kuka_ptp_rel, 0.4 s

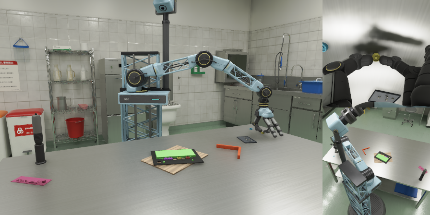R joints -84 70 2 54 -5 54 56, 156 894 15, 4 3 -100, 86 51 5, 13, tips 0 -19 158, 30 116 164, 0 17 160, -30 116 164. Torso joints 505. Base. Camera 1651 323 444, -98 -9 -17, -9 100 0

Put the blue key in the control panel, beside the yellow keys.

PTP_REL {A1 0.00, A2 -0.90, A3 0.03, A4 -0.12, A5 0.05, A6 1.47, A7 -0.08}
GRIP(0.0)
SET_index({index_x 0.0, index_y -8.9, index_z 5.7})
SET_ring({ring_x 0.0, ring_y -8.8, ring_z 5.5})
